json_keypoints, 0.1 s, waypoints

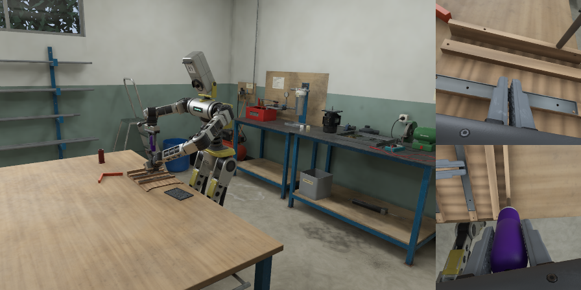R 374 -140 200, 0 0 -100, 18 -98 0, 34. L 447 -39 49, 0 -79 -61, -100 -1 0, 4. Base. Camera 1187 1719 708, -57 -78 -25, -81 58 3
{"right": {"points": [374.5, -140.5, 319.9, 369.3, -113.7, 200.0, 378.8, -166.5, 199.8]}, "left": {"points": [446.1, 56.1, 122.0, 434.4, -39.2, 48.9, 458.7, -39.1, 48.9]}, "base": [0.0, 0.0, 0.000]}

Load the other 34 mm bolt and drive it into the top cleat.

{"right": {"points": [375.0, -141.5, 332.5, 372.0, -119.8, 212.6, 379.3, -162.8, 212.5]}, "left": {"points": [445.8, 55.8, 118.3, 432.6, -39.3, 45.0, 459.7, -39.1, 44.9]}, "base": [0.1, 0.0, 0.000]}
